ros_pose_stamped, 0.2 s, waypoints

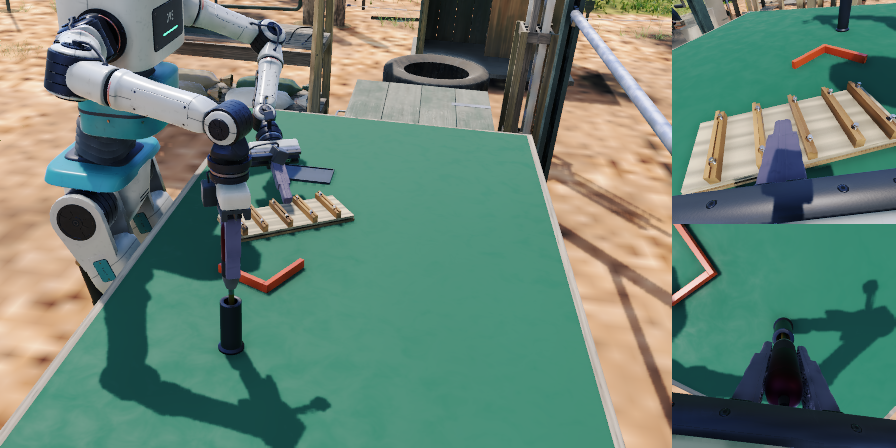R 451 -612 937, 0 0 -100, 40 -92 0, 33. L 449 -70 808, 40 -78 -47, -89 -46 0, 0. Base. Camera 729 -1654 1598, -9 88 -47, 99 13 6
right_pose: {position: {x: 0.4510, y: -0.6122, z: 0.9371}, orientation: {x: 0.979, y: 0.203, z: 0.002, w: 0.001}}
right_gripper: {position: 0.0331}
left_pose: {position: {x: 0.4490, y: -0.0697, z: 0.8077}, orientation: {x: 0.733, y: -0.446, z: 0.438, w: 0.268}}
left_gripper: {position: 0.0000}
base: {forward: 0.0000, left: 0.0000, turn_left: 0.000}

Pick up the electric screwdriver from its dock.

right_pose: {position: {x: 0.4510, y: -0.6122, z: 0.9811}, orientation: {x: 0.979, y: 0.203, z: 0.001, w: 0.000}}
right_gripper: {position: 0.0003}
left_pose: {position: {x: 0.4490, y: -0.0697, z: 0.7986}, orientation: {x: 0.732, y: -0.447, z: 0.438, w: 0.269}}
